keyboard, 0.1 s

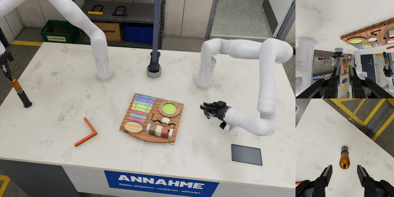R -729 849 911, -3 100 -2, -51 0 86, 60. L 298 933 762, -57 42 71, -78 0 -63, 20. Camera 1103, 0 75 66, 100 0 0

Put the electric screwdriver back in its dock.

R> r1
